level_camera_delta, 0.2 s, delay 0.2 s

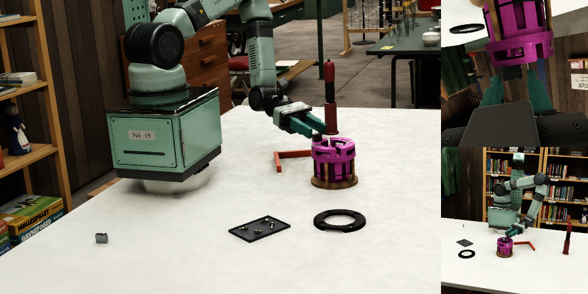R 206 471 1641, 51 23 -83, 85 -1 52, 37. Camera 603, -2 29 96, 100 8 0

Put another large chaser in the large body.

R503496495533500520500
